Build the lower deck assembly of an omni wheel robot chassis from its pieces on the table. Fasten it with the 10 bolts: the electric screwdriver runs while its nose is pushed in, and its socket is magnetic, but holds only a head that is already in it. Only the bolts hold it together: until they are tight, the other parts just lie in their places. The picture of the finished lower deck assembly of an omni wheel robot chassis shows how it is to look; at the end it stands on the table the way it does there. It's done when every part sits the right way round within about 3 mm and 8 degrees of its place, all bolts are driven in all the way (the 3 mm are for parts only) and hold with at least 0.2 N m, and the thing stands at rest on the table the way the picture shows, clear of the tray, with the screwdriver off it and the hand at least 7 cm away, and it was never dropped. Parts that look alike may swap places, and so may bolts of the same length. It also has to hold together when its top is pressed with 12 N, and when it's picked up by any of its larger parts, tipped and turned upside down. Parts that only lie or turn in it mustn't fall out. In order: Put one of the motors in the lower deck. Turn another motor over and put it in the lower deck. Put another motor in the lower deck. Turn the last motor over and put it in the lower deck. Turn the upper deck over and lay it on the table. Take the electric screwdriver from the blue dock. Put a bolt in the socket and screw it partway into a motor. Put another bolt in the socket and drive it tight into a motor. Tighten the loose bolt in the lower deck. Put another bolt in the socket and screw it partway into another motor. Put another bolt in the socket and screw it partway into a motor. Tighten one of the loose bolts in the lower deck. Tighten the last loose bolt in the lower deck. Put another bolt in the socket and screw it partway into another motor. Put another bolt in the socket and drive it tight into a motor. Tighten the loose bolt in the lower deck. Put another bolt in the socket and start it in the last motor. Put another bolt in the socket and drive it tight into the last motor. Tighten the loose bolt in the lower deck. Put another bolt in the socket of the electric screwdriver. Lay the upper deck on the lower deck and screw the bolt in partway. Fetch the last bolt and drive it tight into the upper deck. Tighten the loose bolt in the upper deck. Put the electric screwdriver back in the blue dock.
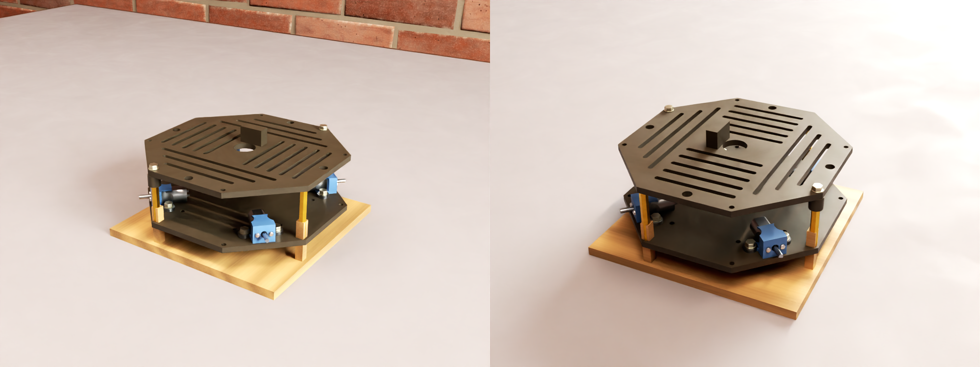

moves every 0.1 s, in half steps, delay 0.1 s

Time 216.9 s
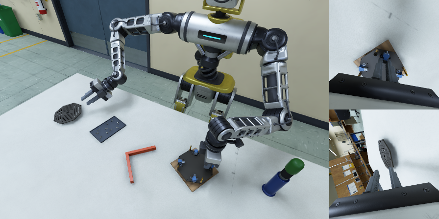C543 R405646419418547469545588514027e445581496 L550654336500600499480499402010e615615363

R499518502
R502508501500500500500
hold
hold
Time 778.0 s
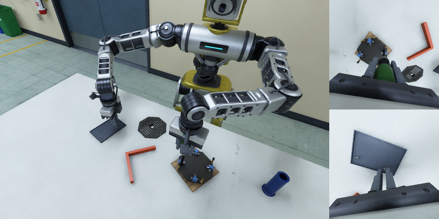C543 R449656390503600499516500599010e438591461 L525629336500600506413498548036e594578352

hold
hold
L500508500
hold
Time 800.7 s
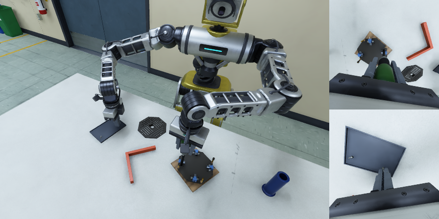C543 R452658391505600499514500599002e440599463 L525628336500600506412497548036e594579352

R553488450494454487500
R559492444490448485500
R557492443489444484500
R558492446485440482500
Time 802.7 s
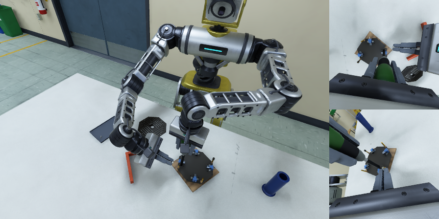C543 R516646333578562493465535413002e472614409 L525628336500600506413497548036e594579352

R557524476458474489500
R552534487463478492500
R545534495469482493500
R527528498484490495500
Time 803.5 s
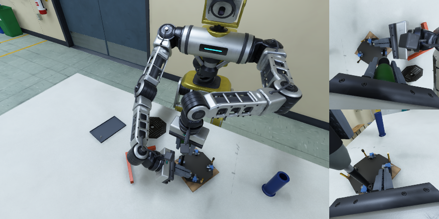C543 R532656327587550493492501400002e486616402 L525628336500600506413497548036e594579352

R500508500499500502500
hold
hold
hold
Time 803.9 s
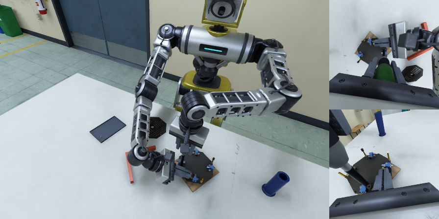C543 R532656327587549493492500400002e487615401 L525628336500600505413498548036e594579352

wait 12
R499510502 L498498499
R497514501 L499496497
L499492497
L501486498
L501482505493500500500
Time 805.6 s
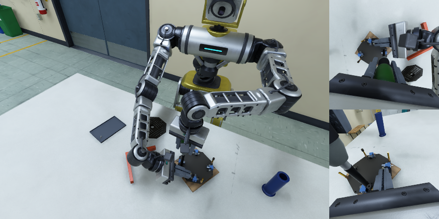C543 R532656327587549493492499400002e487615401 L525627336500600506412497548036e594579352

L502484513485500502500
L504488521
R499512502 L505494526
R500510500 L505500526500500500500
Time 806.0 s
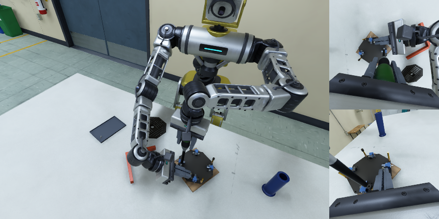C543 R532656327587549493492499400002e487615401 L526625340499600498413500548036e597577351

R500508500 L504506524
L503508514
L501506503
L500506500
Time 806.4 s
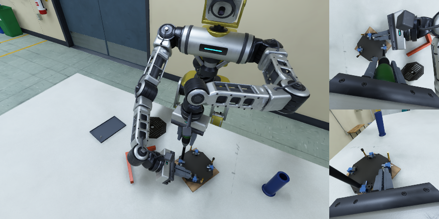C543 R532656327587549493492500400002e487615401 L526626344499600498413500548036e599578351

L498506499
hold
L499500497
hold
hold
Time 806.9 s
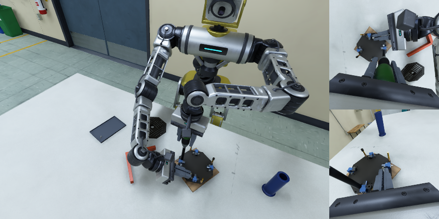C543 R532656327587549493492500400002e487615401 L526627344499600498413500549036e598578351

L501502498
L501504498
hold
hold
hold
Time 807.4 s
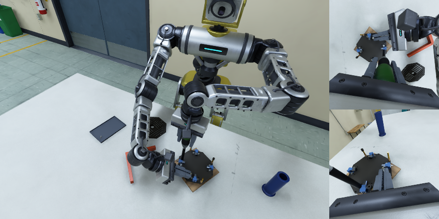C543 R532656327587549493492500400002e487615401 L526628343499600498413500549036e599579351

hold
Re489492498
hold
hold
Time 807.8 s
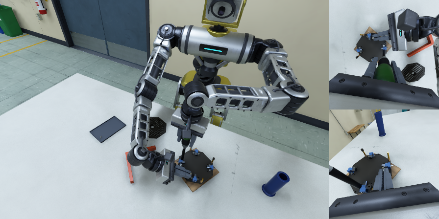C543 R532656327587549493492500400002e486614401 L526628343499600498413500549036e599579351

hold
hold
hold
hold
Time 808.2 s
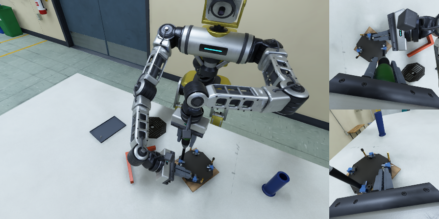C543 R533656327587549493492500400002e486614401 L526628343499600498413500549036e599579351

hold
hold
hold
hold
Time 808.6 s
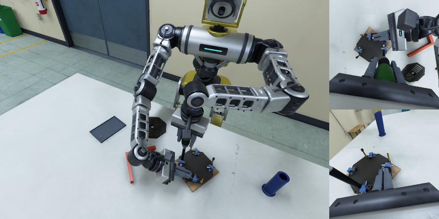C543 R533656327587549493492500400002e486614401 L526628343499600498413500549036e599579351

hold
hold
hold
hold
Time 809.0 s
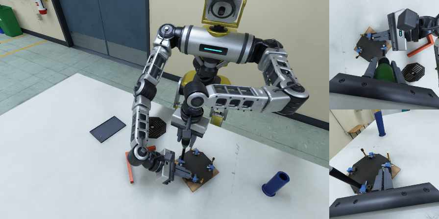C543 R533656327587549493492500400002e486614401 L526628343499600498413500549036e599579351

hold
hold
L500502500
L500508500
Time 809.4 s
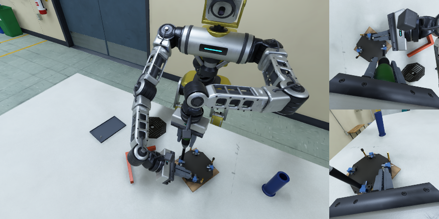C543 R533656327587549493492500400002e486614401 L526628343499600498413500549036e599579351

L500510500
L501510503497500501500
L501510505495500501500
L501510505495500501500
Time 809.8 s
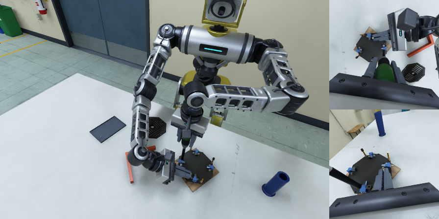C543 R533656327587549493492499400002e486614401 L526628344499600496413501549036e599579351

L501510505495500501500
L501508505495500501500
L501508505
hold
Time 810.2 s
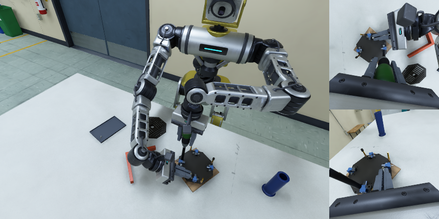C543 R533656327587549493492499400002e486614401 L527628345498600492412502548036e600579351

L500510500500502500500
L500510500
hold
hold
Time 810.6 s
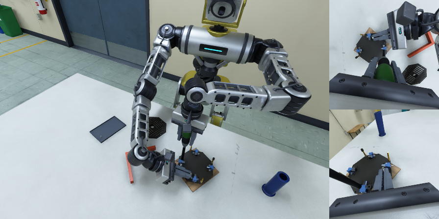C543 R533656327587549493492499400002e486614401 L527629345498600491413502549036e600579351

hold
hold
L500510500
hold
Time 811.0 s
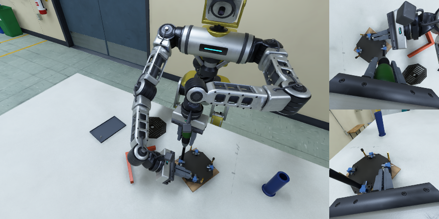C543 R533656327587549493492499400002e486614401 L527629345498600491413502549036e600579351

hold
hold
L500510500
hold
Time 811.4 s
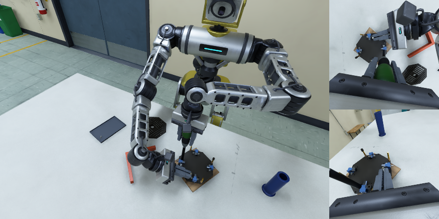C543 R533656327587549493492499400002e486614401 L527629345498600491413502549036e600579351

hold
L500510500
hold
hold
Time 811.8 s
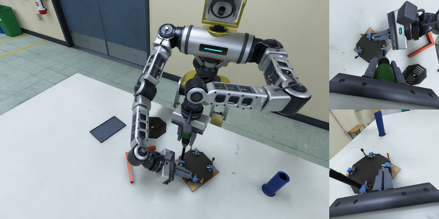C543 R533656327587549493492499400002e486614401 L527629345498600491412502548036e600579350

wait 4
L500510500
hold
L500506500
L500500500
L500498500
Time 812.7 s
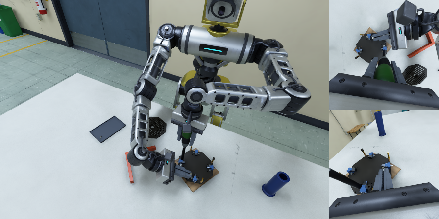C543 R533656327587549493492499400002e486614401 L527629345498600491413502549036e600578351

L500500500
hold
hold
hold
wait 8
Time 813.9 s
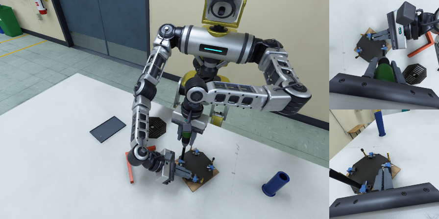C543 R533656327587549493492500400002e486614401 L527628345498600491413502549036e600578350

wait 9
R497512501 L500498500
R496514502 L500494500
L500490500
L502480501502500501500
L503466499502500504500
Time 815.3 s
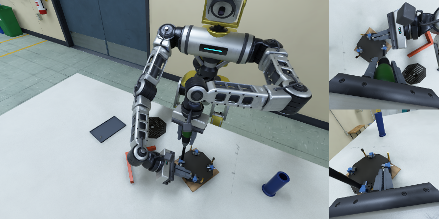C543 R532656327587549493492499400002e486614401 L527627346497600491413502549036e600578350

L513464489504500509500
R497512501 L528468477505500519500
R499510502 L542478462506500525500
R499508502 L550492448507500527500
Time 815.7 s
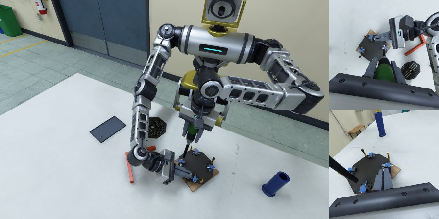C543 R533656327587549493492499400002e486614401 L531620342487599494413491549036e607576349

L554502441507500527500
L554506441507502527500
L546508446506502525500
L534510460504500516500
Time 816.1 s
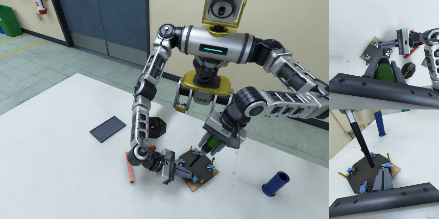C543 R533656327587549493492500400002e485614401 L543621330466594500418471549036e627582350

L519508476503500511500
hold
hold
hold
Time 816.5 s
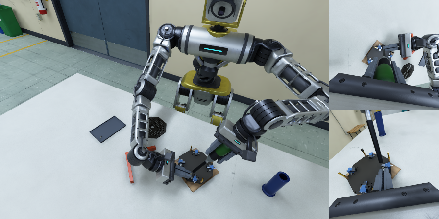C543 R533656327587549493492499400002e485614401 L546622326460591501420464548036e634585352

hold
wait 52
L498502499
L496510500
L496516500
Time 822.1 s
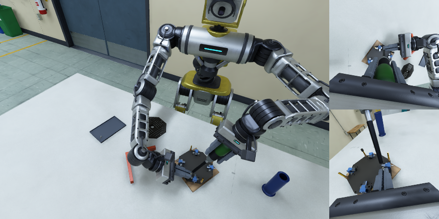C543 R533656327587549493492499400002e485614401 L546622326460592501420464548036e634585352

L496514500
R499506502 L496508500
L496506500
L497506501
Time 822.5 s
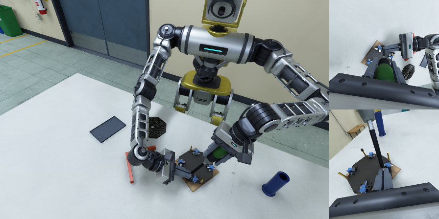C543 R533656327587549493492500400002e485614401 L545625326460592501420464548036e633587352

L497504501
L497504501
L496506500
L496508500
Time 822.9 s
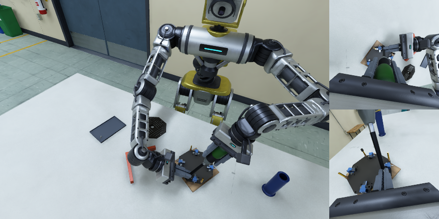C543 R533656327587549492492499400003e485614401 L545626326460592501420465548036e633587352

L495510501
L495510501
hold
hold
